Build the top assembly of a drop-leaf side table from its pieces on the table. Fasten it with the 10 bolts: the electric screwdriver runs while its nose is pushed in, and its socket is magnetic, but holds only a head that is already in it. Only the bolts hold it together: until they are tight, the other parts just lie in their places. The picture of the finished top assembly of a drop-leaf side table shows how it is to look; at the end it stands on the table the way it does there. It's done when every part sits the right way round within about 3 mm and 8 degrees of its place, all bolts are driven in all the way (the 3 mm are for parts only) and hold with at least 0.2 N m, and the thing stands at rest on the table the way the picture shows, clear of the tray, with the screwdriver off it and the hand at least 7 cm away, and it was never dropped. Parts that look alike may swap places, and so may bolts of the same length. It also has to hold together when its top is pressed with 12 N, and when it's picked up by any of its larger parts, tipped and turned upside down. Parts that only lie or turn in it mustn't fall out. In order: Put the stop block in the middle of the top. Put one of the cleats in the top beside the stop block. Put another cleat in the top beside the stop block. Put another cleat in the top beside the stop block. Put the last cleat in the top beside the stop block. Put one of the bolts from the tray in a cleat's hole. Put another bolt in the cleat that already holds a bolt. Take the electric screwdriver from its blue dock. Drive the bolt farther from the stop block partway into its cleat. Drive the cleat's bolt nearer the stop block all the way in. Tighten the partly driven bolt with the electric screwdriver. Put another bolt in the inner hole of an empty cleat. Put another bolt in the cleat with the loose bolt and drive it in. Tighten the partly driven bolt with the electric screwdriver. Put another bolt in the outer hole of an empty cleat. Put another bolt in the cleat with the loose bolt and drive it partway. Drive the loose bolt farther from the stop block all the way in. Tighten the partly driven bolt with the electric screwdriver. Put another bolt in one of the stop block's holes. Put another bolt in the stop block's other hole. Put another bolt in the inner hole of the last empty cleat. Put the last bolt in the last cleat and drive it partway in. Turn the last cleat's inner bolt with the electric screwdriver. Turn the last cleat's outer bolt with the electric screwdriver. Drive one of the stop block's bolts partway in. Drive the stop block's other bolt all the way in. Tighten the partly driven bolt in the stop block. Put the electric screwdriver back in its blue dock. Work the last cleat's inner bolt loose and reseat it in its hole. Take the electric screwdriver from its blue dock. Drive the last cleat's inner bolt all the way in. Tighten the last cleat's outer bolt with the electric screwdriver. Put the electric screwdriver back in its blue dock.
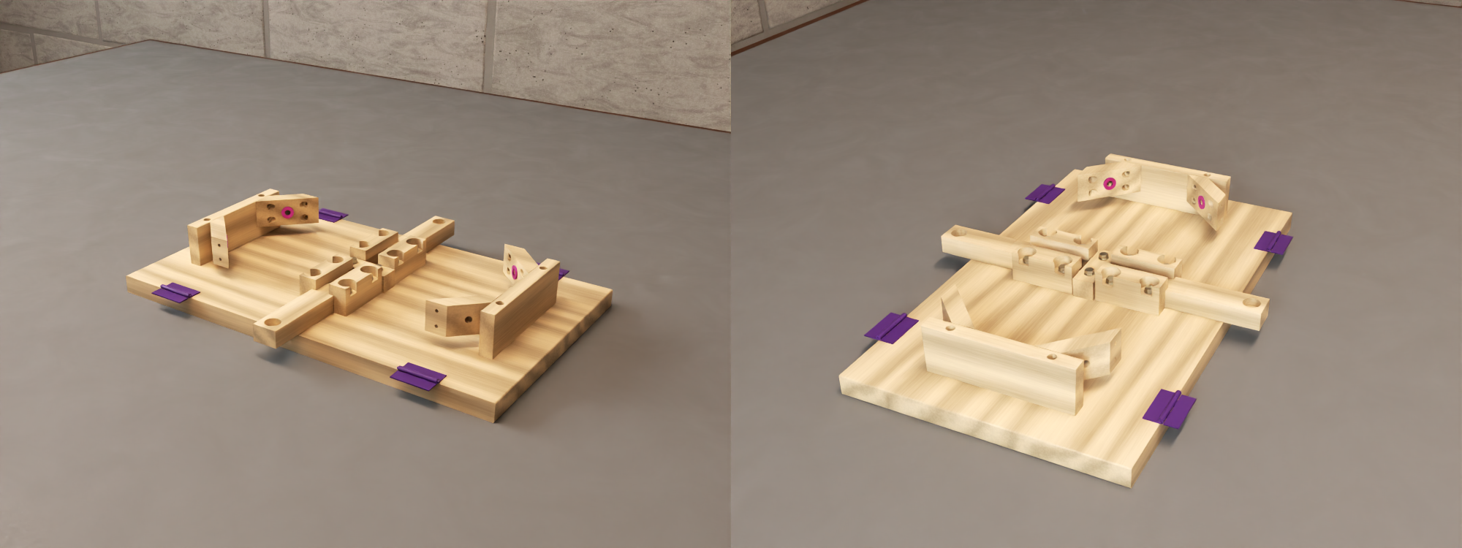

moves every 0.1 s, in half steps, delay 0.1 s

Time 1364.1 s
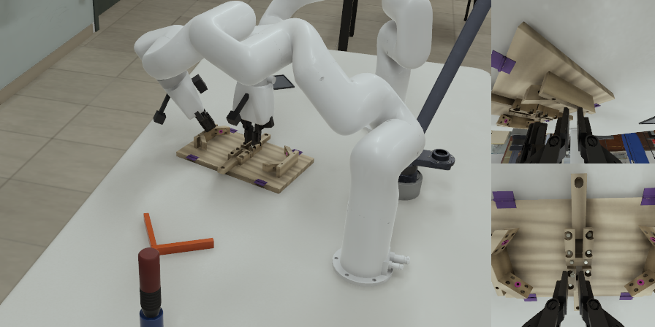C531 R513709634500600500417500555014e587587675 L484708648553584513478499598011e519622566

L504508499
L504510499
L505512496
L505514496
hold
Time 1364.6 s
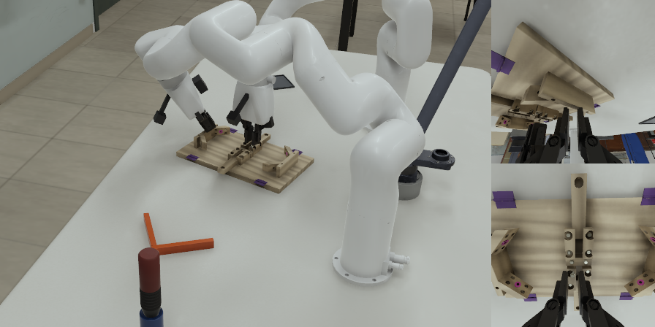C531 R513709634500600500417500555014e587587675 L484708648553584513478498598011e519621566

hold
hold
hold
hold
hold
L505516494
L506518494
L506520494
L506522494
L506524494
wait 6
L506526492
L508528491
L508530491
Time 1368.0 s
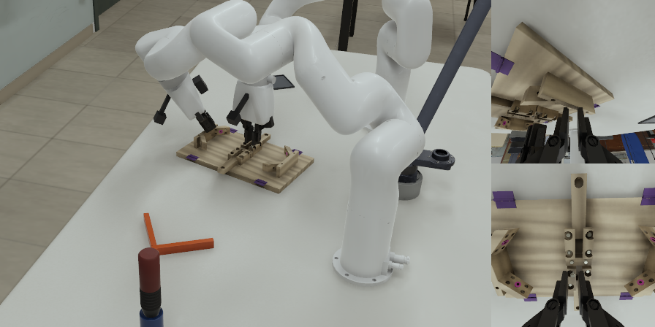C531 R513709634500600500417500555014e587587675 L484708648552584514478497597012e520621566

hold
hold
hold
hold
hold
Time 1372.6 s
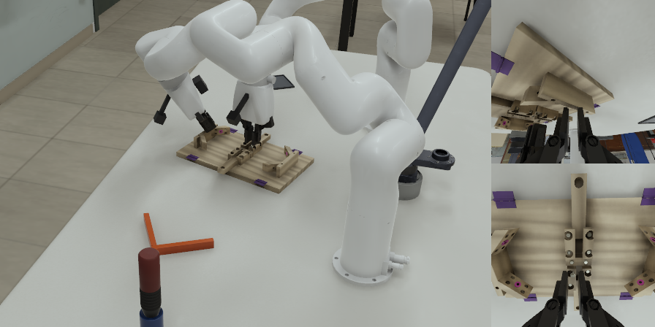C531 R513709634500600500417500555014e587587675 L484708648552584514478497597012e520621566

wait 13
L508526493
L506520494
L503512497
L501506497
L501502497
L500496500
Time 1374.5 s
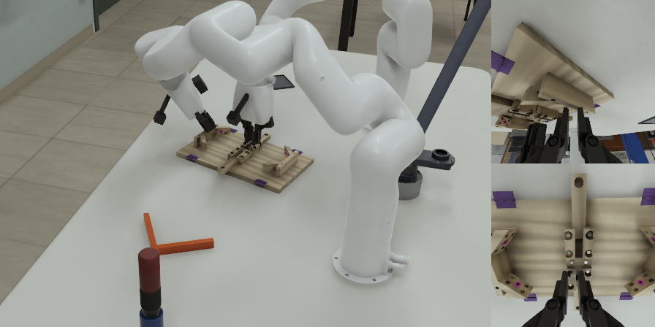C531 R513709634500600500417500555014e587587675 L484708648553584513478499598012e519622566

L500492500
L499488503
hold
hold
hold
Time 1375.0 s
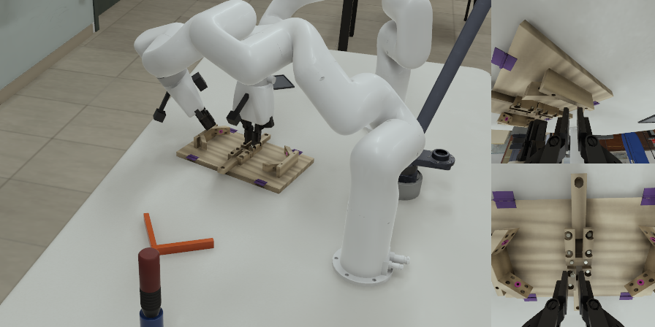C531 R513709634500600500417500555014e587587675 L484707649553584513478499598011e519622566

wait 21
R502502499
R502504499
R502508499
R500510500
R500510500
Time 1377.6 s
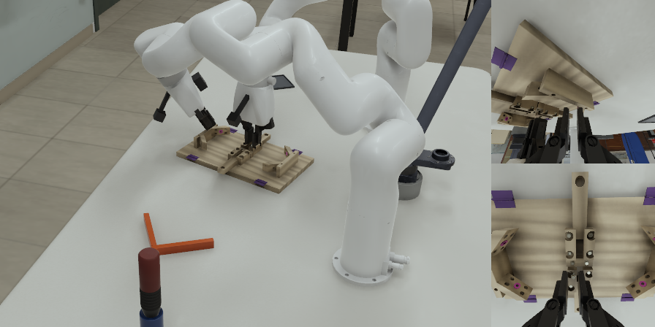C531 R513711633500600500417500555014e587587675 L484707649553584513478499598011e519622566

R500508500
R500508500
hold
R500504500
hold
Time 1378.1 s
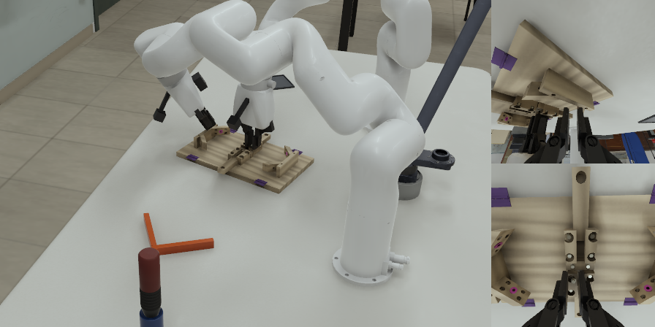C531 R513712633500600500417500555014e586588675 L484707649553584513478499598011e519622566

R500502500500500500486
hold
hold
hold
hold
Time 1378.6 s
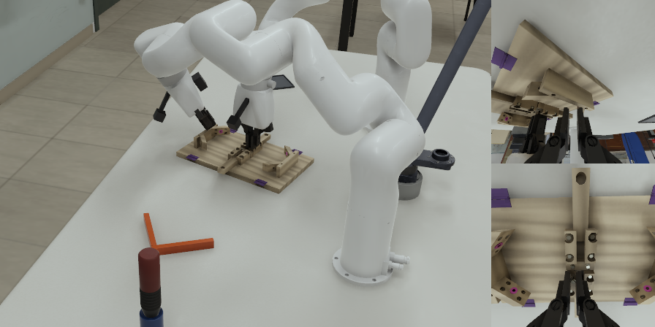C531 R513712633500600500417500555006e585588675 L484707649553584513478499598011e519622566

hold
hold
hold
hold
hold
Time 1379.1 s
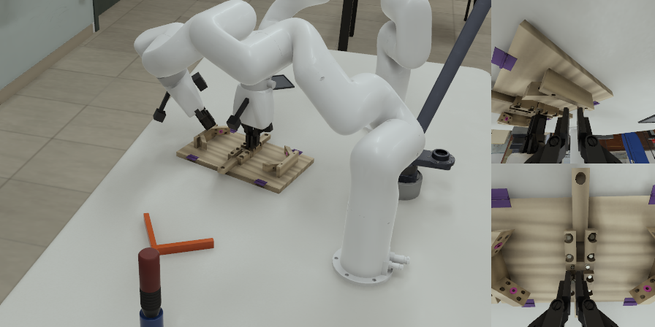C531 R513712633500600500417500555006e585588675 L484707649553584513478499598011e519622566

hold
hold
hold
hold
R501500502
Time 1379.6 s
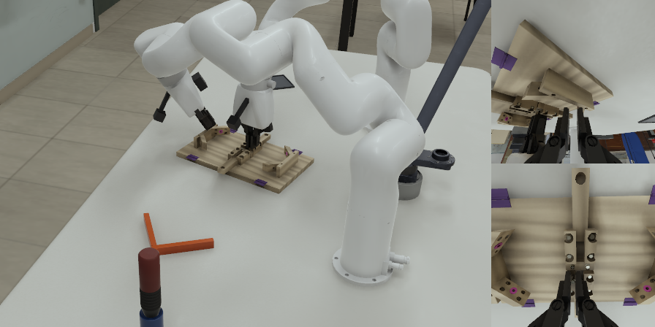C531 R513712633500600500417500555006e585588675 L484707649553584513478499598011e519622566

R501498502496500501500
R501498502495500504500
R501498502495500504500
R503498501
R501498502497500503500
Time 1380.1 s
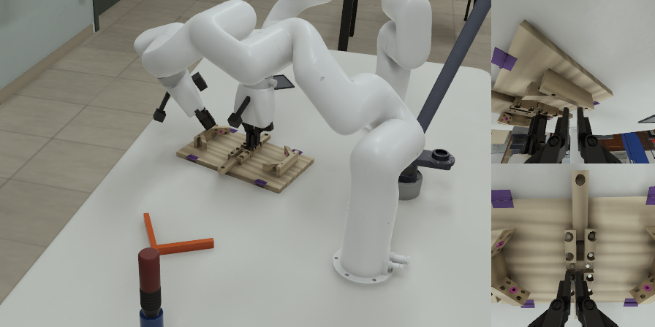C531 R513712634498600496417500555006e587587676 L484707649553584513478499598011e519622566

R501498502497500503500
R501498502494500502500
R501498502494500502500
R501498502497500503500
R501498502499500503500
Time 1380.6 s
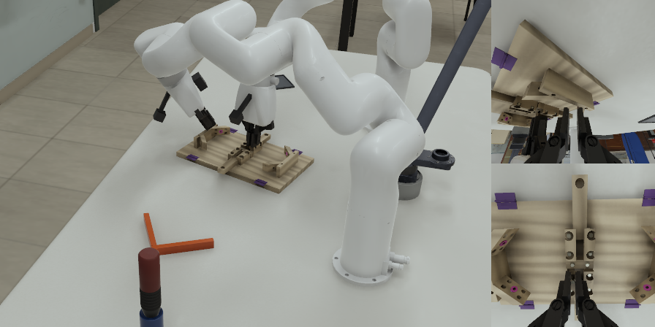C531 R514711634495600492417500555006e589586676 L484707649553584513478499598011e519622566

hold
hold
hold
hold
hold
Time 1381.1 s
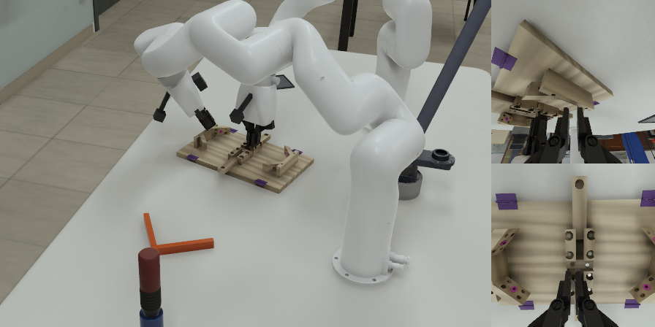C531 R514711634495599491417500555006e589586676 L484707649553584513478499598011e519622566

hold
hold
hold
hold
hold
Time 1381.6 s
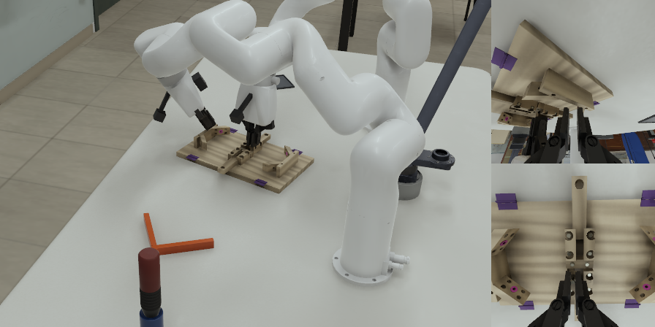C531 R514711634495599492417500555006e589586676 L484707649553584513478499598011e519622566

hold
R501498502498500501500
R501498502496500501500
R503498501497500503500
R503498501497500503500
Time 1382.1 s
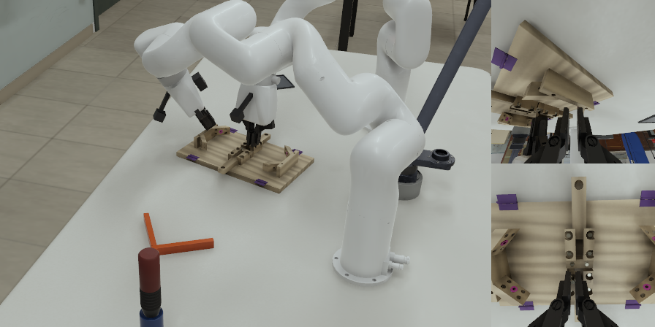C531 R514711634493599490417500555006e590586677 L484707649553584513478499598011e519622566

R501498502497498503500
R500498500496498501500
R500498500496500501500
hold
hold
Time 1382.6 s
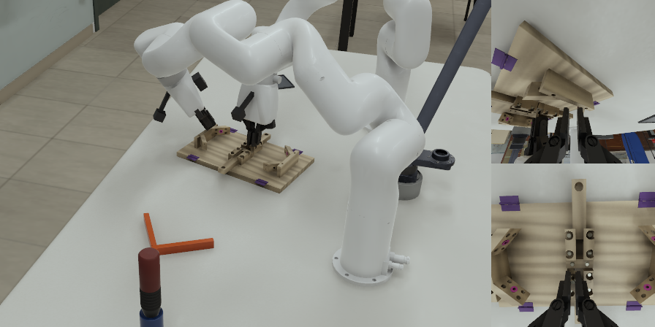C531 R514711634492599487417501555006e590586677 L484707649553584513478499598011e519622566

hold
hold
hold
hold
hold
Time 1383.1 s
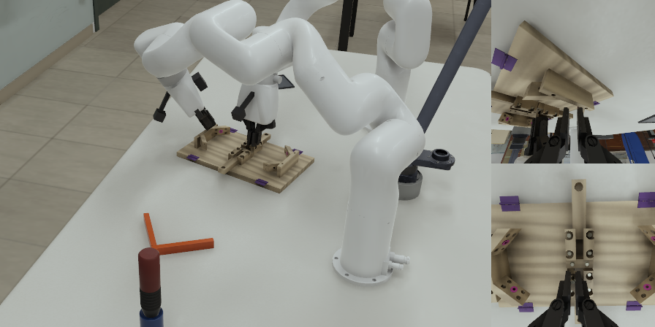C531 R514711634492599487417501555006e590586677 L484707649553584513478499598011e519622566

hold
hold
hold
hold
hold
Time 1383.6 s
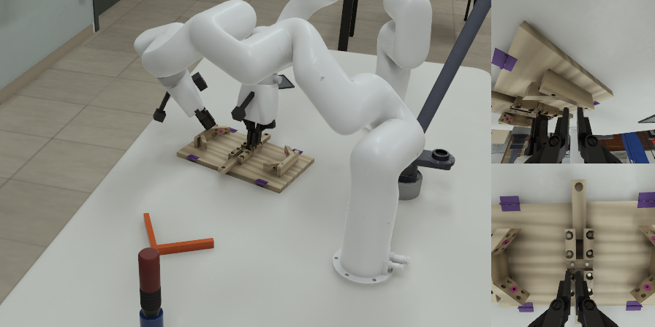C531 R514711634492599487417501555006e590586677 L484707649553584513478499598011e519622566

hold
R500498500498500501500
R500498500497500503500
R500498500495500504500
R500498500495500504500
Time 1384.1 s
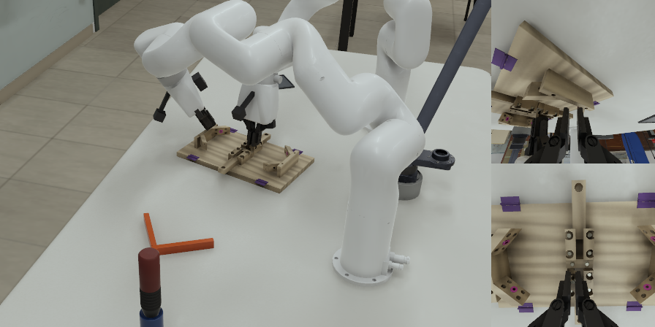C531 R514711634491599486417501555006e591586677 L484707649553584513478499598011e519622566

R500498500495500504500
hold
R500498500497500503500
hold
hold
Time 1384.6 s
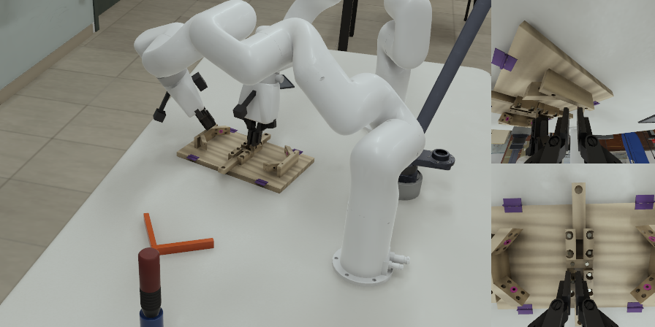C531 R514711635489598483417500555006e592586677 L484707649553584513478499598011e519622566

hold
hold
hold
hold
hold
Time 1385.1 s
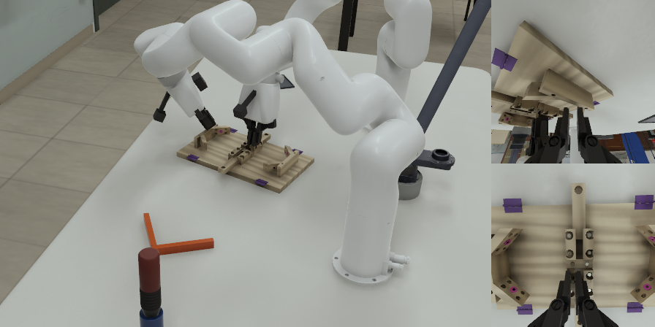C531 R514711635489598483417500555006e592585677 L484707649553584513478499598011e519622566

hold
hold
hold
hold
hold
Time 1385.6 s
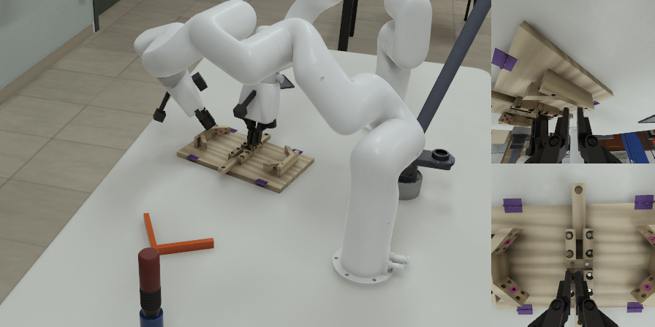C531 R514711635489598483417500555006e592585677 L484707649553584513478499598011e519622566

hold
R500498500498500501500
R500498500496500501500
R500498500495500504500
R500498500495500504500
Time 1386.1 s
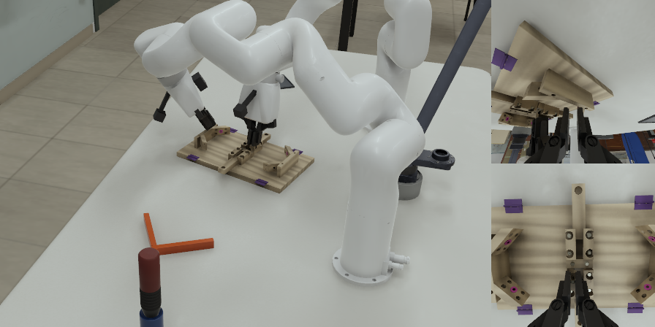C531 R514711635488597481417500555006e592585677 L484707649553584513478499598011e519622566

R499498498495500504500
R499498498494500502500
hold
hold
hold
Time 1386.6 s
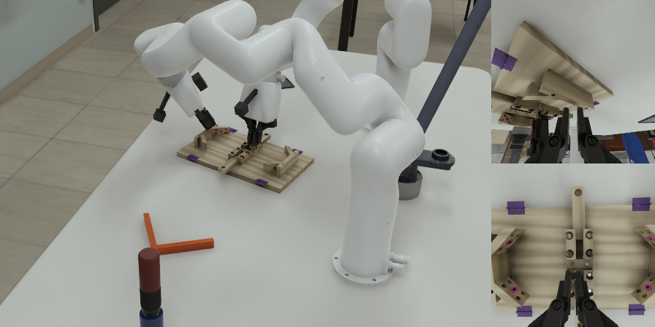C531 R514711635487597479417501555006e592585677 L484707649553584513478499598011e519622566

hold
hold
hold
hold
hold
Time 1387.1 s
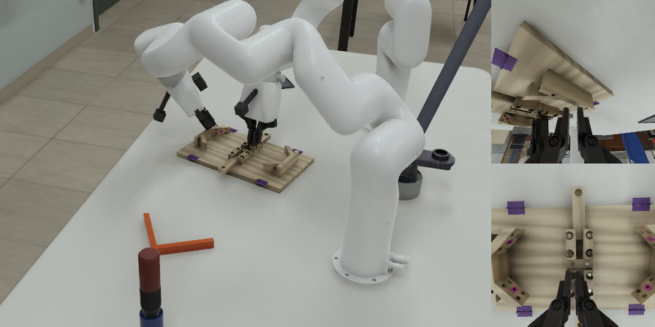C531 R514711635487597479417501555006e592585677 L484707649553584513478499598011e519622566

hold
hold
hold
hold
hold
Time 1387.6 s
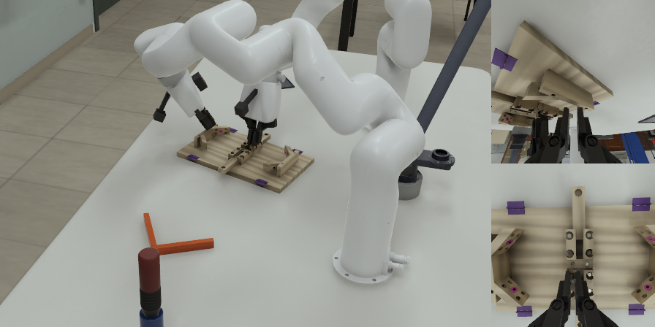C531 R514711635487597479417501555006e592585677 L484707649553584513478499598011e519622566

hold
R499498498497500503500
R500498500495500504500
R500498500495500504500
R500498500495500504500
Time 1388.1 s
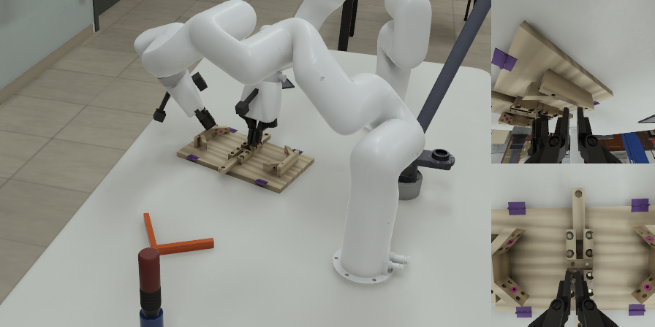C531 R514711635486596477417501555006e593585677 L484707649553584513478499598011e519622566

R500498500495500504500
hold
hold
hold
hold
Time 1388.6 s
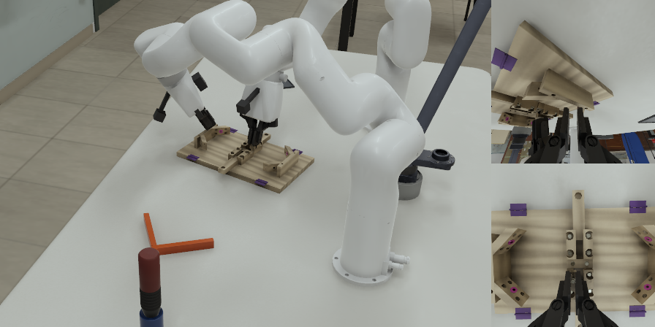C531 R514711635484596475417500555005e593585677 L484707649553584513478499598011e519622566

hold
hold
hold
hold
hold
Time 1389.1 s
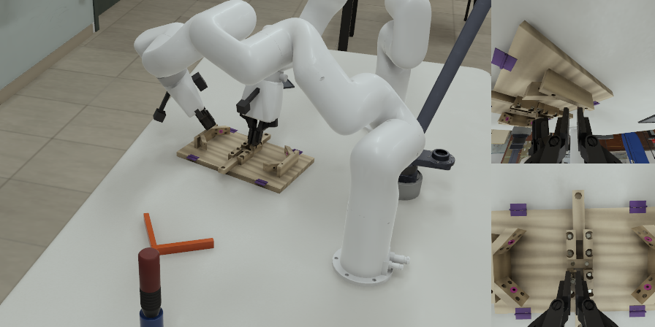C531 R514711635484596475417500555005e593585677 L484707649553584513478499598011e519622566

hold
hold
hold
hold
hold
